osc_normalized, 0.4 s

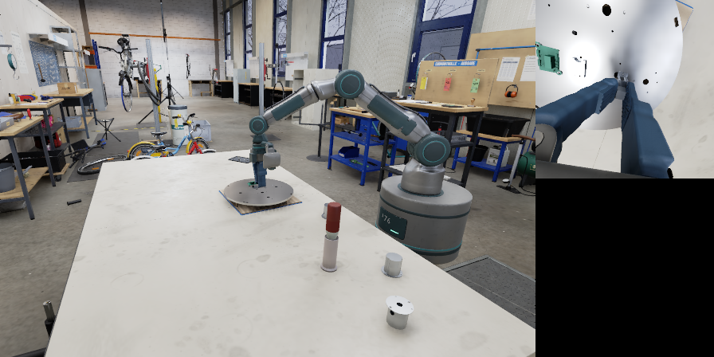R 621 -295 80, 0 11 -99, -4 99 11, 13. Base. Camera 1075 826 530, -37 -87 -33, -92 39 1

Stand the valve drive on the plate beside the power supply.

[-0.050, -0.036, -0.108, -0.010, 0.002, 0.027, 0.83, 0.000, 0.000, 0.000]
